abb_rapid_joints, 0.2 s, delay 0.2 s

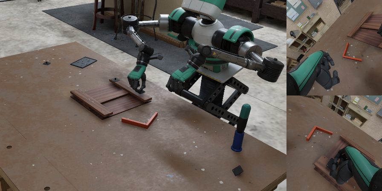R joints 101 42 -93 114 53 -60 73, 545 -20 808, -3 19 -98, 98 21 1, 0, tips 18 36 106, 19 55 108, 7 44 66, -10 41 59, -21 41 54. L joints 100 70 -69 110 78 -72 26, 572 260 934, 1 0 -100, -97 26 -1, 9, tips 18 -30 107, 18 -64 108, 6 -44 74, -10 -40 66, -21 -39 59. Torso joints 138. Base. Camera 1707 1296 1714, -59 -66 -47, -76 65 5
T_ROB_R: MoveAbsJ [101.2,42.1,-93.2,113.6,53.5,-60.2,73.1], vmax, fine, tool0;
T_ROB_R: g_MoveTo 0.0;
T_ROB_R: Set_thumb [18.2,36.1,106.0];
T_ROB_R: Set_index [19.3,54.8,107.6];
T_ROB_R: Set_middle [6.9,43.7,66.3];
T_ROB_R: Set_ring [-9.6,41.1,59.2];
T_ROB_R: Set_little [-21.4,40.8,53.6];
T_ROB_L: MoveAbsJ [99.9,69.6,-69.2,109.9,77.5,-71.5,25.8], vmax, fine, tool0;
T_ROB_L: g_MoveTo 8.7;
T_ROB_L: Set_thumb [17.8,-30.1,106.5];
T_ROB_L: Set_index [18.0,-63.9,107.5];
T_ROB_L: Set_middle [6.3,-43.7,73.9];
T_ROB_L: Set_ring [-10.1,-39.8,65.7];
T_ROB_L: Set_little [-21.5,-38.8,59.1];
Set_torso [138.3];
Set_base [0.0,0.0,0.0];

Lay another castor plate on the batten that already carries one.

T_ROB_R: MoveAbsJ [99.0,37.4,-93.8,112.4,48.0,-62.0,78.4], vmax, fine, tool0;
T_ROB_R: Set_thumb [18.8,38.9,105.0];
T_ROB_R: Set_index [19.7,52.7,106.6];
T_ROB_R: Set_middle [6.9,43.7,66.7];
T_ROB_R: Set_ring [-9.7,41.2,59.1];
T_ROB_R: Set_little [-21.3,40.9,53.5];
T_ROB_L: MoveAbsJ [99.9,69.5,-69.2,109.9,77.6,-71.5,25.8], vmax, fine, tool0;
T_ROB_L: g_MoveTo 9.2;
T_ROB_L: Set_thumb [17.8,-30.2,106.5];
T_ROB_L: Set_index [18.0,-63.8,107.4];
T_ROB_L: Set_middle [6.3,-43.9,73.6];
T_ROB_L: Set_ring [-10.1,-39.8,65.8];
T_ROB_L: Set_little [-21.4,-39.0,58.6];
